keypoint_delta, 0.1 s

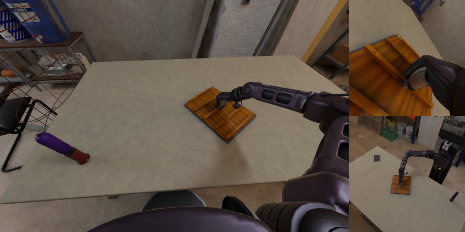R 247 499 445, 1 100 2, -67 -1 74, 7, tips 13 28 105, 18 47 106, 3 48 105, -10 46 102, -23 42 92. Base. Head -4 53. Camera 527, 0 79 61, 100 0 0

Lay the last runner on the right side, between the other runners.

R500500500495500505505500495t501507499i499495499m500499500r499498499l500500500 B500500500
